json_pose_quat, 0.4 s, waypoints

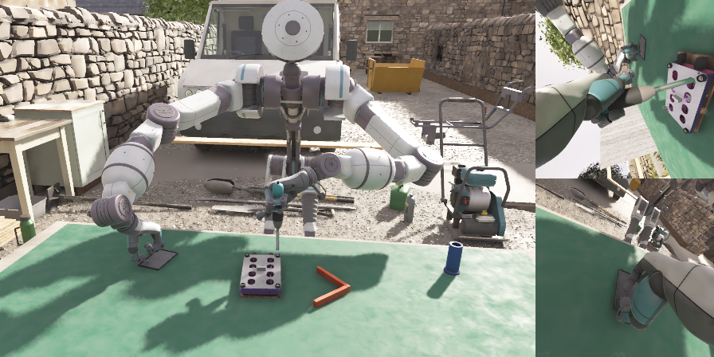R 782 -403 19, -4 2 -100, -91 42 4, 6, tips 24 38 133, 27 75 135, 9 54 93. L 800 3 198, 91 -13 -40, 12 99 -3, 0, tips 85 -118 97, 30 -39 89, 7 -40 73. Base. Camera 1878 126 689, -94 -12 -33, -13 99 0
{"right": {"position": [0.782, -0.403, 0.019], "rotation": [0.010, 0.538, -0.843, -0.017], "gripper": 0.006, "thumb": [0.024, 0.038, 0.133], "index": [0.027, 0.075, 0.135], "middle": [0.009, 0.054, 0.093]}, "left": {"position": [0.800, 0.003, 0.198], "rotation": [0.547, 0.042, 0.835, -0.048], "gripper": 0.000, "thumb": [0.085, -0.118, 0.097], "index": [0.030, -0.039, 0.089], "middle": [0.007, -0.040, 0.073]}, "base": [0.000, 0.000, 0.000]}

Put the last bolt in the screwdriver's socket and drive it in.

{"right": {"position": [0.781, -0.406, 0.011], "rotation": [0.010, 0.540, -0.841, -0.016], "gripper": 0.002, "thumb": [0.024, 0.041, 0.132], "index": [0.027, 0.071, 0.134], "middle": [0.009, 0.054, 0.091]}, "left": {"position": [0.800, 0.004, 0.199], "rotation": [0.545, 0.040, 0.836, -0.048], "thumb": [0.083, -0.118, 0.098], "index": [0.031, -0.039, 0.083], "middle": [0.007, -0.045, 0.072]}}
